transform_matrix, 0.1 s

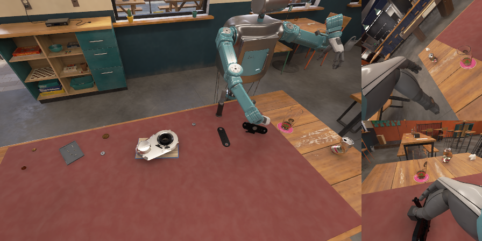R 525 -162 93, -62 21 -75, 49 86 -16, 13, tips 15 27 124, 15 67 125, 7 43 74. L 421 295 371, 0 0 -100, -100 0 0, 96, tips 15 12 123, 21 -106 124, 4 -106 125. Base. Camera 1108 -850 850, -67 20 -71, 28 96 1
right matrix: -0.612 0.487 -0.622 0.525 0.466 0.859 0.214 -0.162 0.639 -0.159 -0.753 0.093; gripper: 0.013; thumb: 0.015 0.027 0.124; index: 0.015 0.067 0.125; middle: 0.007 0.043 0.074
left matrix: 0.000 -1.000 0.002 0.421 -1.000 0.000 -0.003 0.295 0.003 -0.002 -1.000 0.371; gripper: 0.096; thumb: 0.015 0.012 0.123; index: 0.021 -0.106 0.124; middle: 0.004 -0.106 0.125
base: 0.000 0.000 0.000

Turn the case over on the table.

right matrix: -0.612 0.488 -0.622 0.525 0.467 0.858 0.214 -0.162 0.638 -0.159 -0.753 0.092; middle: 0.006 0.044 0.074
left matrix: 0.000 -1.000 0.002 0.421 -1.000 0.000 -0.003 0.294 0.003 -0.002 -1.000 0.371
